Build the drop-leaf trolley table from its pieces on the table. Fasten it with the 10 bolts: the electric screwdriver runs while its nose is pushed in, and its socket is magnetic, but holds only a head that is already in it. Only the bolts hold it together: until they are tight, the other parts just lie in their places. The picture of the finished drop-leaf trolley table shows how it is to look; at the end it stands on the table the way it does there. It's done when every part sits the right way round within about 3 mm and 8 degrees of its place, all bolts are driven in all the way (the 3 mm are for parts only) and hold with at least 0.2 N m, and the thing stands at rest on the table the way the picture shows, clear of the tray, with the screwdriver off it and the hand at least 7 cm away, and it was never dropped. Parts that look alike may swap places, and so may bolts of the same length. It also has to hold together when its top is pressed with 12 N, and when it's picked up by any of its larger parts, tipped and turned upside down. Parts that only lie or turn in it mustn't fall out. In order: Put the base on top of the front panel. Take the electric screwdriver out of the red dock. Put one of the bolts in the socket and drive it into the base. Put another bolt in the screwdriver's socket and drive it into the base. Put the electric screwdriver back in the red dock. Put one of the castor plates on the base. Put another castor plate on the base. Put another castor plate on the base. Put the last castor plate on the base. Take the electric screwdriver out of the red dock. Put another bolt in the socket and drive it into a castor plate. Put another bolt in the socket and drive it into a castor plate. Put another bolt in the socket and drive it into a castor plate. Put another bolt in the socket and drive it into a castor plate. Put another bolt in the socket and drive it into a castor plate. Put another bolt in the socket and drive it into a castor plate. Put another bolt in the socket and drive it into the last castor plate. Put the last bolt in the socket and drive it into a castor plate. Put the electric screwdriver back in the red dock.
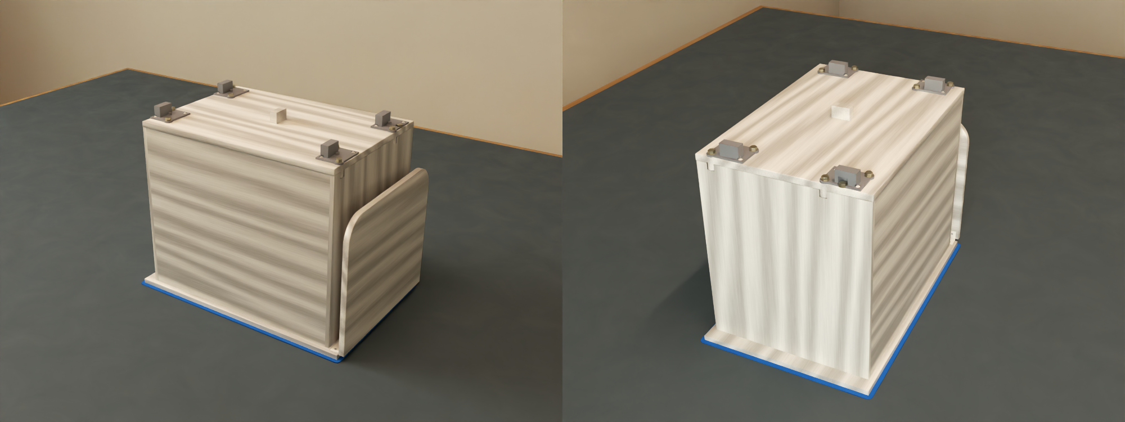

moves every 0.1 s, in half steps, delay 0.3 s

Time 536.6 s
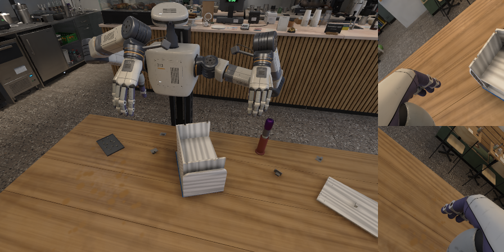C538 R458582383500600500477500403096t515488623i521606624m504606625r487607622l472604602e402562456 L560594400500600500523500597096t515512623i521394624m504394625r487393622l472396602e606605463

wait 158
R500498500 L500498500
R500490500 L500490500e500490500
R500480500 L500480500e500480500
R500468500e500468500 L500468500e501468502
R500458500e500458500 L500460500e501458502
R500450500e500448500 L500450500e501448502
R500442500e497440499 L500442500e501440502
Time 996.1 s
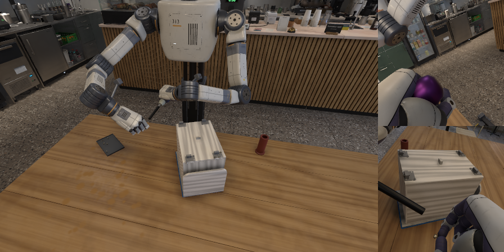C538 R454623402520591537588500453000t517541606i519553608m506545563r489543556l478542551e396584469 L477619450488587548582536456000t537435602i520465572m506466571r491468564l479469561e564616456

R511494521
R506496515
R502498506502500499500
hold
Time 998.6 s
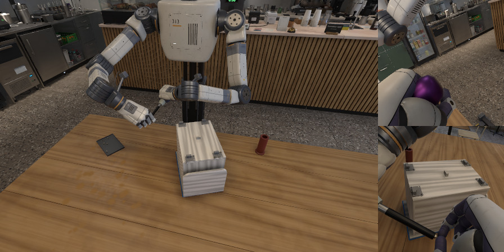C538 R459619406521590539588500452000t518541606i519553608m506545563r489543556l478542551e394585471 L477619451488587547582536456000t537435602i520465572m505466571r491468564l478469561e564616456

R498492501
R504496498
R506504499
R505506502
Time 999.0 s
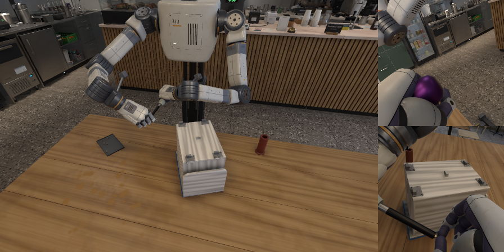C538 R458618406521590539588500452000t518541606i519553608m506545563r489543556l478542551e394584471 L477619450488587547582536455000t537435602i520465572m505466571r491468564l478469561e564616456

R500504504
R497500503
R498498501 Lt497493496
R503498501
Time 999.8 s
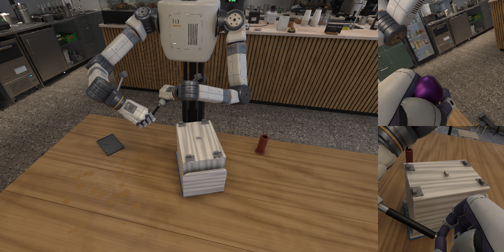C538 R459619406521590539588500452000t518541606i519553608m506545563r489543556l478542551e394584471 L477619451488587547582535455000t537435602i520465572m505466571r491468564l479469561e564616456

Lr499490491
Lt498493496
hold
R502502504
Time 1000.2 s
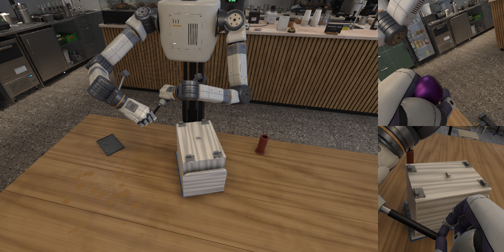C538 R460618408521590539588500452000t517541606i519553608m506545563r489543556l478542551e393585472 L477619451487588547582535456000t537435602i520465572m505466571r491468564l479469561e564616456

R499502498
R498502494
R497500493 Lr499490492
R498502494
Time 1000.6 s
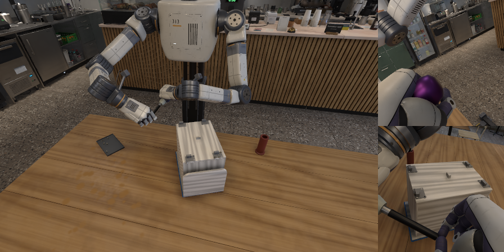C538 R460618408521590539588500452000t517541606i519553608m506545563r489543556l478542551e394585472 L477619451487588547582536456000t537435602i520465572m505466571r491468564l479469561e564616456

hold
hold
hold
hold
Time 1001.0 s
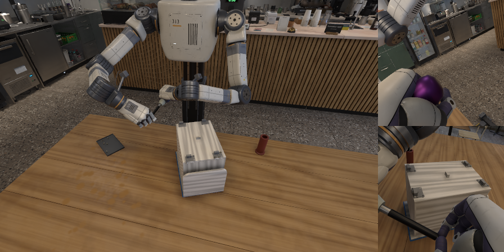C538 R459619407521590539588500453000t518541606i519553608m506545563r489543556l478542551e394585471 L477619450488587547582536456000t537435602i520465572m505466571r491468564l479469561e564616456

hold
hold
Rt502509495i502491494 L501498502500500500500r498490492
Rt501503498i501497498 Ll500490489
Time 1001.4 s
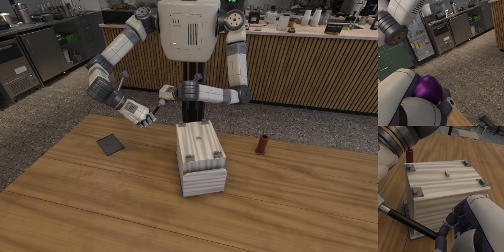C538 R459619407521590539588500453000t518541606i519553608m506545563r489543556l478542551e394585471 L477619450488587547582536456000t537435602i520465572m505466571r491468564l479469561e564616456

Rt500499500i500501500 Lt497493496
Rt500497500i500503500
Rt499496500i499504500
Ri499504500m500500501r500499501l500500501 Lr499490492l500491488
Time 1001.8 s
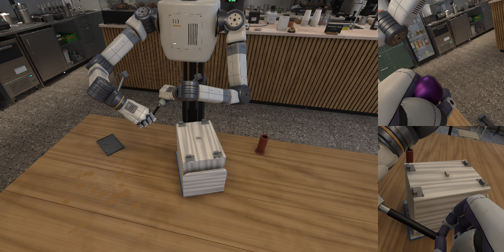C538 R459619407521590539588500453000t519541606i519553608m506545563r489543556l478542551e394585471 L477619451488587548582536456000t537435602i520465572m505466571r491468564l479469561e564616456

Rm500499505r500498504l500498504
Ri500501500m500498507r500499503l500499503
R500500500t500497500i500503500m500499508r500499506l501498505
Rl500500503
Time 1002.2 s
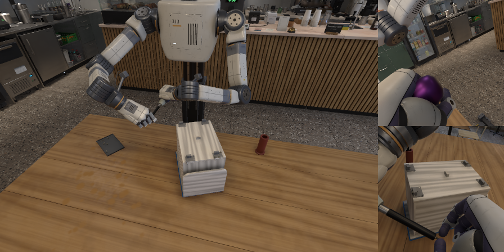C538 R459619406521590539588500452000t518537606i518558608m506544564r490542557l478541552e394585471 L477619451488587548582536456000t537435602i520465572m505466571r491468564l479469561e564616456

Rt500497500m500501503r500500504l500500503
Rm500500502r500500502l500500502
Rm500500502r500500502
R499500498
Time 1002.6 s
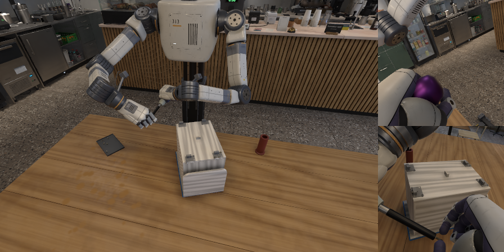C538 R459619406521590539588500452003t518534606i518561608m506543572r490541563l478540557e394585471 L477619451488587548582536456000t537435602i520465572m505466571r491468564l479469561e564616456

R498500496l501500501 L501498502
R493496490r500499501 L506496515t497494495
R490492481 L513492525
R487490475496500500500r500499501l500499501 L518486521503496501500
R491490473491502499500 L518482506509492501500
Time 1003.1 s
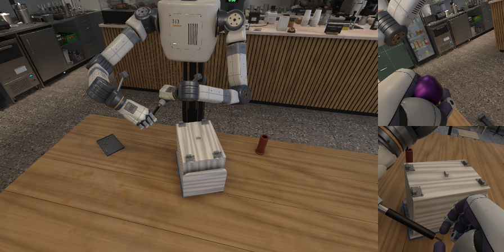C538 R459619406521590539588500453004t518533606i518561608m506543574r490541565l479540558e395584470 L477619451488587548582536456000t537435602i520465572m505466571r491468564l479469561e564616457

R492488471487504499500 L516476487520488500500
R495488467484506498500 L514470472527484502500t497495497
R500486463477506497500 L515464459529480501500t497495498
R507486460474508496500 L517456447530478500500
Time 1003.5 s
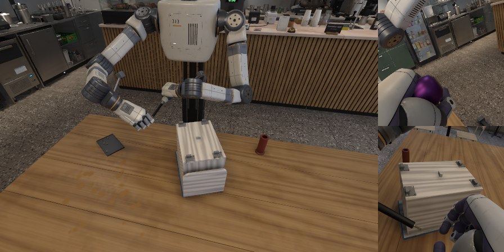C538 R457617401522591535588498452004t518533606i518561608m506543574r490540566l479539559e395583468 L480616454486585551584538461000t537434600i520465572m505466571r491468564l479469561e568617459

R514486457472508497500 L514450435531478502500
R522486456471508497500e505502496 L512448425533478501500
R532486454471508497500 L509448420533478501500i501492481
R539488455471508497500 L510448417531478502500
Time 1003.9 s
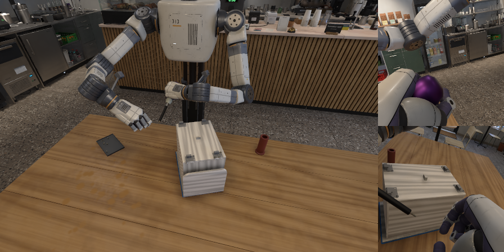C538 R457614392525595520585488449004t518533606i518561608m506543574r490540566l479539560e396583468 L483608446477572565588544481000t536435601i520465572m505466571r491468564l479469561e569616458

R543490458472508497500 L510450417531478502500
R544490461474508496500 L511452419530478500500
R542492467479506496500 L513456423530478500500
R538496473482506499500 L512458425531478502500
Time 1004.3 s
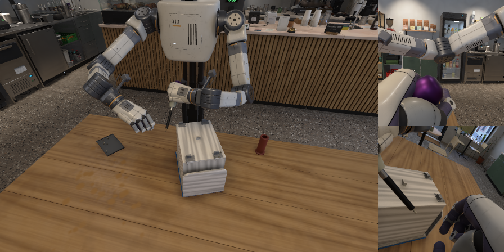C538 R464612382527596499582476448004t518533606i518561608m506543574r490540566l479539560e399585467 L485597430465555576588547506000t536435601i519465572m505466571r491468564l478469561e567613452

R533498480487504499500 L513460423531478502500m502489486
R525498487490504498500 L515458418530478500500i502492481l499491488
R512498493495502498500 L517458412532478499500
L520458409532478499500
